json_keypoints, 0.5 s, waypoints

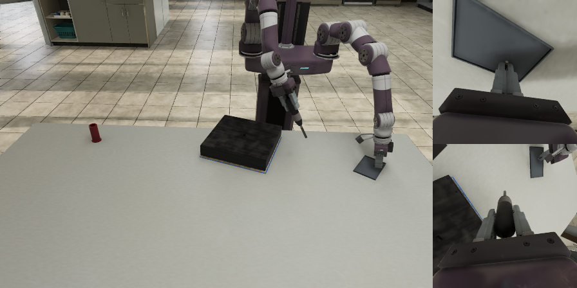R 436 -21 253, 9 48 -87, 51 73 46, 35. L 515 381 17, 6 16 -98, -93 36 0, 4. Base. Camera 1649 -280 877, -82 -4 -56, -6 100 0
{"right": {"points": [425.5, -79.3, 357.4, 422.3, -41.3, 240.4, 450.4, -1.4, 265.4]}, "left": {"points": [507.8, 361.6, 135.4, 504.2, 385.2, 17.2, 526.7, 376.6, 17.2]}, "base": [0.0, 0.0, 0.000]}

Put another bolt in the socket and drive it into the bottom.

{"right": {"points": [425.8, -79.4, 358.3, 425.1, -37.4, 243.6, 448.1, -4.8, 264.2]}, "left": {"points": [508.2, 362.3, 135.1, 506.2, 385.0, 16.8, 524.9, 378.0, 16.9]}, "base": [0.1, 0.2, 0.000]}
